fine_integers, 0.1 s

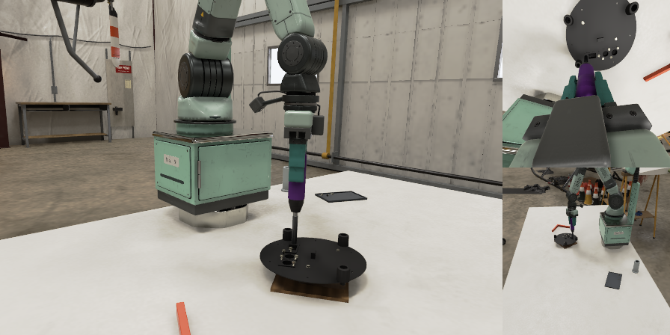R 337 -40 946, 0 0 -100, 61 -80 0, 34. Camera 806 -572 1091, -74 65 -19, 66 75 2
33741,-4022,94648,29740,10031,-20,3360

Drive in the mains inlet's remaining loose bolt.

33737,-4007,94346,29717,10024,3,0
